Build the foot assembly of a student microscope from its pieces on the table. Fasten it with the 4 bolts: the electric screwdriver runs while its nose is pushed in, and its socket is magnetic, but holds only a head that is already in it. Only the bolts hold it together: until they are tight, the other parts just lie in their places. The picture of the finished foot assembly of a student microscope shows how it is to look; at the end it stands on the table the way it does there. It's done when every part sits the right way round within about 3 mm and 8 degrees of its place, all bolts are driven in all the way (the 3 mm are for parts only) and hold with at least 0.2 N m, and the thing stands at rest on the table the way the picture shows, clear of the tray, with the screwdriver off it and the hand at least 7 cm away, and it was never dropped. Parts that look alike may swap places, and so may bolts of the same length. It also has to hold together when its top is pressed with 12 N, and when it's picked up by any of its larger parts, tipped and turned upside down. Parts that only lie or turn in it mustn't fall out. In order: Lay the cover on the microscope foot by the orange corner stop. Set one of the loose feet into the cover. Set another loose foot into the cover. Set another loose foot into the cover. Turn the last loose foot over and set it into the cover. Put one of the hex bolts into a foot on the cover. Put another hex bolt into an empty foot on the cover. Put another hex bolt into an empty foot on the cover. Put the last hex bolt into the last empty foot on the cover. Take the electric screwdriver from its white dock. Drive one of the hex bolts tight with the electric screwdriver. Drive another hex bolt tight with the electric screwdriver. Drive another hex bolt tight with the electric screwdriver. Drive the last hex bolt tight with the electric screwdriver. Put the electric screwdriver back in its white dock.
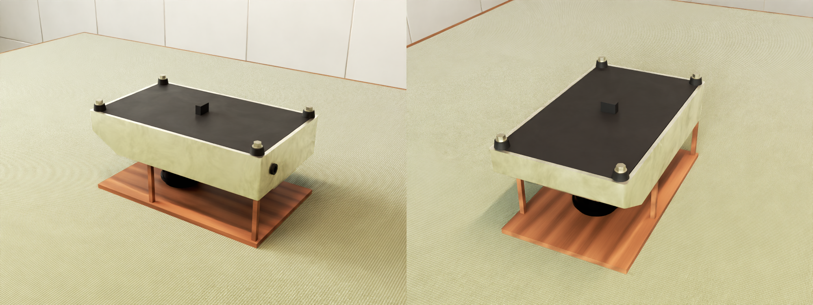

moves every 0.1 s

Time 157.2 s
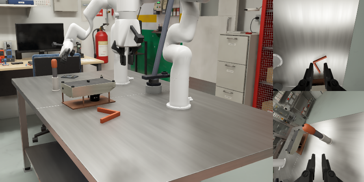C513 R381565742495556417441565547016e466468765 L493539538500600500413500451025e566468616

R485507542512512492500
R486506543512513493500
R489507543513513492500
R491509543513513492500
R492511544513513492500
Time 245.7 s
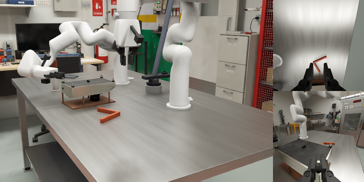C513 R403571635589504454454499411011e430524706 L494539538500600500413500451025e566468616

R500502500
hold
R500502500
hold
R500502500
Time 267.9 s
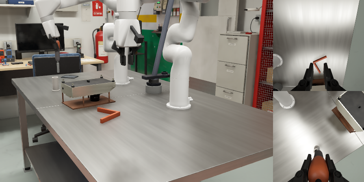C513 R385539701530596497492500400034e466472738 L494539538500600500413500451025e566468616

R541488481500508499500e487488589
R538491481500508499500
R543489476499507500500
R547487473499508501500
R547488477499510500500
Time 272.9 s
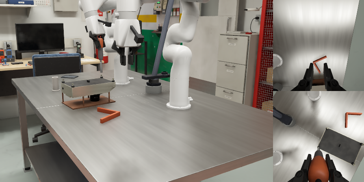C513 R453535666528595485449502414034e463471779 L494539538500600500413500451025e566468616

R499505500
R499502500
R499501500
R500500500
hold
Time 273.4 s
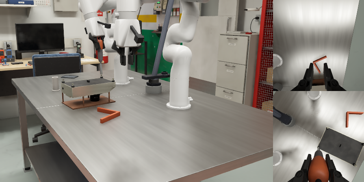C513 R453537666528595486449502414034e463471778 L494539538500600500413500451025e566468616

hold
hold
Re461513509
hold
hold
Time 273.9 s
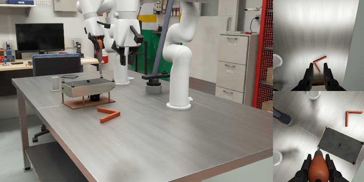C513 R452537666528595486449503414034e453474781 L493539538500600500413500451025e566468616

hold
hold
hold
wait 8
R499500500
hold
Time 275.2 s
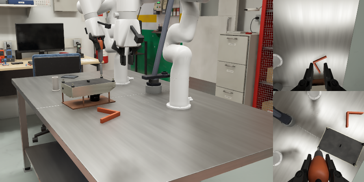C513 R452537666528595486449502414034e453474781 L494539538500600500413500451025e566468616

R500501500
R501501500
R500502501
R500501501
R500503502
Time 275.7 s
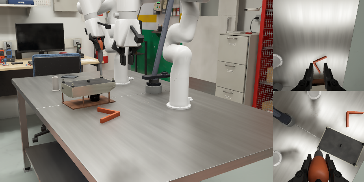C513 R453538667528595485449502414034e453474781 L494539538500600500413500451025e566468616

R501504502
R501505502
R501506502
hold
hold
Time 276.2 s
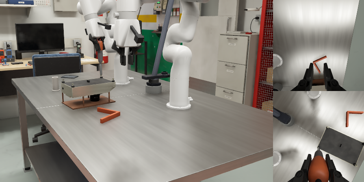C513 R452538667528595485449501414034e452474782 L494539538500600500413500451025e566468616

R502505501
hold
hold
hold
R502500501500500501500
R503498501500500502500
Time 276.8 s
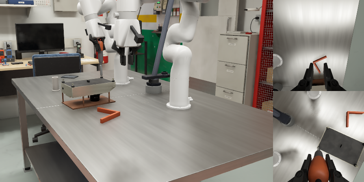C513 R453539667528595485449501414034e452474782 L494539538500600500413500451025e566468616

R503498500500500502500
hold
hold
hold
Re429538504
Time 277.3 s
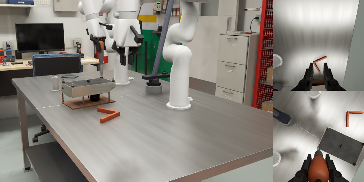C513 R454538667526595485449500414034e453474782 L494539538500600500413500451025e566468616

hold
hold
R506503501
R500506502
R500506502
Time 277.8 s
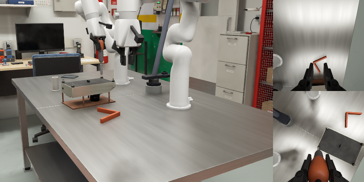C513 R453537667527595484449500414034e434484784 L494539538500600500413500451025e566468616

hold
R501506502
R501506503
hold
R502506503
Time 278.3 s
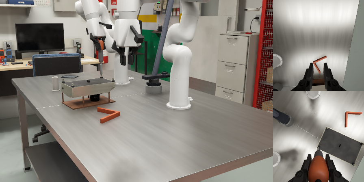C513 R453538667526595483449499414034e434485784 L493539538500600500413500451025e566468616

R502507503
hold
hold
R501507503
hold
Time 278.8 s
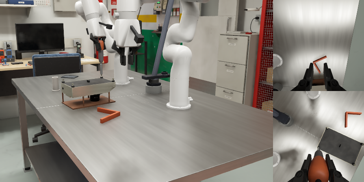C513 R454538667526595483449498414034e434485785 L494539538500600500413500451025e566468616

hold
hold
hold
hold
R501508502
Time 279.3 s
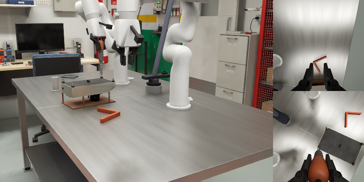C513 R454538667526595483449498414034e434485785 L494539538500600500413500451025e566468616

hold
R501507502
hold
hold
hold
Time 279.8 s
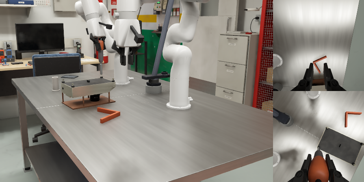C513 R453538667526595483449499414034e434485784 L494539538500600500413500451025e566468616

hold
hold
hold
hold
hold
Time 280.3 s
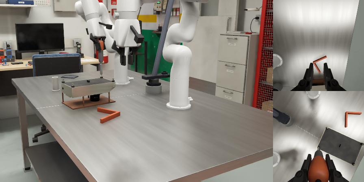C513 R453538667526595483449499414034e434485784 L494539538500600500413500451025e566468616

hold
hold
hold
R502508503
hold
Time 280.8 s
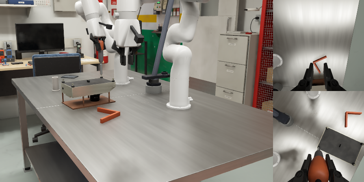C513 R453538667526595483449498414034e434485785 L494539538500600500413500451025e566468616

R502507502
hold
hold
hold
R501507503
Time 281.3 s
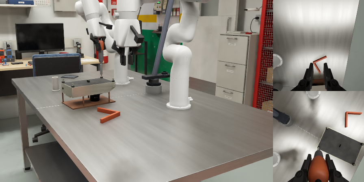C513 R454538667526595483449499414034e434485784 L494539538500600500413500451025e566468616

hold
hold
hold
hold
hold
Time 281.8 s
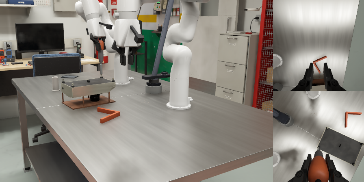C513 R453538667526595483449498414034e434485785 L494539538500600500413500451025e566468616

hold
hold
hold
Re448544489
hold
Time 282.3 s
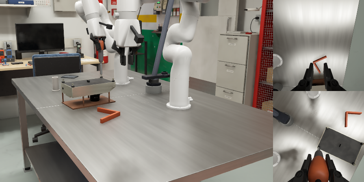C513 R454537668526595483450498413034e427491784 L494539538500600500413500451025e566468616

R498508500
R503498499
hold
R500500499
hold
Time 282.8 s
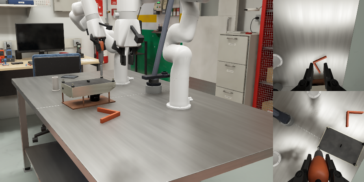C513 R454539667526595485449500414034e421496781 L494539538500600500413500451025e566468616

hold
R500500500
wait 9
Re496504500
hold
hold
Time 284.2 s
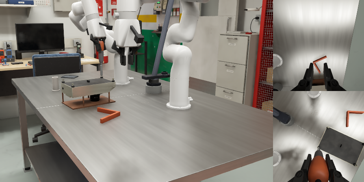C513 R454539667526595485449500414034e421496781 L494539538500600500413500451025e566468616

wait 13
R500499500
hold
R500498499
R500498499501500500500
hold
hold
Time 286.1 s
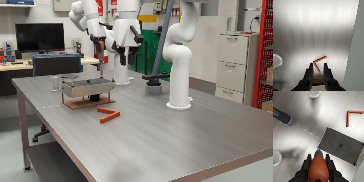C513 R454538667526596486449501414034e421496780 L494539538500600500413500451025e566468616

hold
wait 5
R500501500499500500500
R500504500
R500506501
R500507501
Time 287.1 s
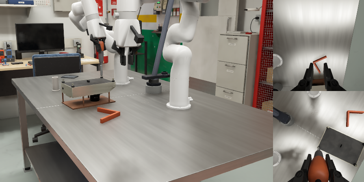C513 R454539667526595485449500414034e421496780 L494539538500600500413500451025e566468616

hold
R500505501
hold
R501506501
R501506501
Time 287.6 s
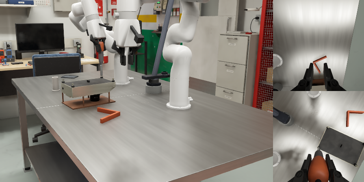C513 R454540667526595485449500414034e420497781 L494539538500600500413500451025e566468616

hold
hold
hold
R500506501
hold
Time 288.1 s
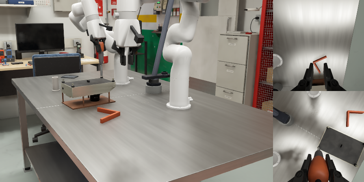C513 R454540667526595484449500414034e420497781 L494539538500600500413500451025e566468616

R501506501
R501506501
hold
hold
R501506501
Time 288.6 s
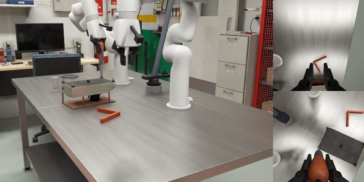C513 R454540667526595484449500414034e420497781 L494539538500600500413500451025e566468616

hold
R501507501
hold
hold
hold
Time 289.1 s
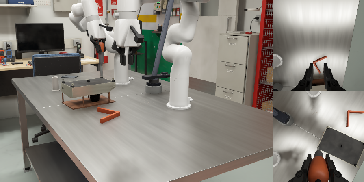C513 R454540667526595484449500414034e420497781 L494539538500600500413500451025e566468616

hold
R500506501
hold
R500506501
R501506501
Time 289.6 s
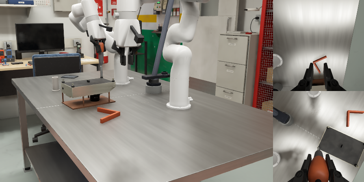C513 R454541667526595484449500414034e420497781 L494539538500600500413500451025e566468616

hold
R501506501
hold
R500507501
hold
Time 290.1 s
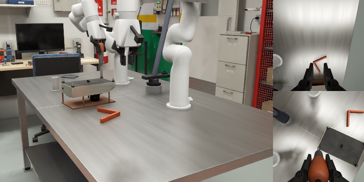C513 R454541667526595484449500414034e420497781 L494539538500600500413500451025e566468616

hold
hold
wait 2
R501506501
R501507501
hold
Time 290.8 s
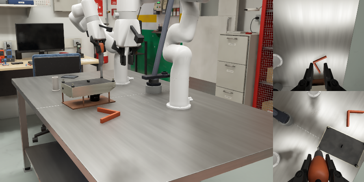C513 R454541667526595484449500414034e420497781 L494539538500600500413500451025e566468616

hold
hold
hold
hold
Re495505499
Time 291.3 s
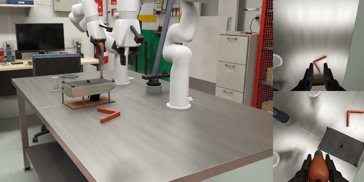C513 R454541667526595484449500414034e420497781 L494539538500600500413500451025e566468616

hold
hold
hold
hold
R500504501
R500500501
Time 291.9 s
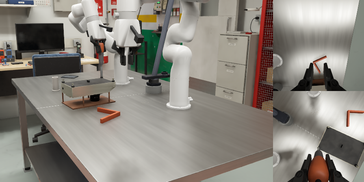C513 R454541667526595484449500414034e419498781 L494539538500600500413500451025e566468616

R502493499501502500500
R504487495501505501500
R509482488500509500500
R514481480499514499500
R515490477500518500500
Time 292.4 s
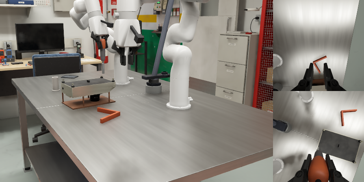C513 R458535662523595481436501423034e422493778 L494539538500600500413500451025e566468616

R518492474500519501500
R517493473500520500500
R518493473499520500500
R517494474499520500500
R518495474499519500500
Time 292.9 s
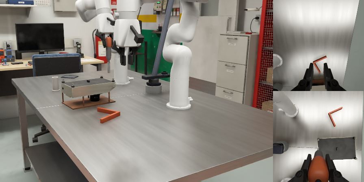C513 R467532648515596475413500450034e432482769 L494539538500600500413500451025e566468616

R516496476499517500500
R514497479499514500500
R508499486500510500500
R504501492
hold
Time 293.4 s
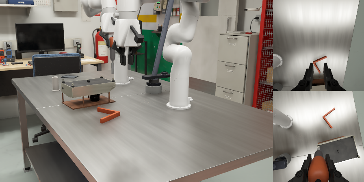C513 R472532640510596473406500467034e441476761 L494539538500600500413500451025e566468616

hold
R501499500499500500500
hold
hold
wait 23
R500500501
